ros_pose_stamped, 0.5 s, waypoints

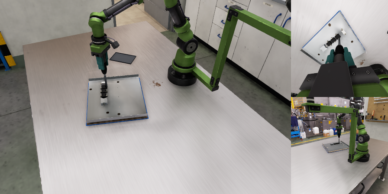R 429 -76 164, 0 0 -100, -71 -70 0, 30. Camera 634 802 752, -33 -66 -67, -90 44 0
pose: {position: {x: 0.4292, y: -0.0756, z: 0.1642}, orientation: {x: -0.923, y: 0.385, z: 0.000, w: 0.001}}
gripper: {position: 0.0296}

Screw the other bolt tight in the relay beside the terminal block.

pose: {position: {x: 0.4328, y: -0.0774, z: 0.1642}, orientation: {x: -0.923, y: 0.385, z: 0.001, w: 0.000}}
gripper: {position: 0.0000}
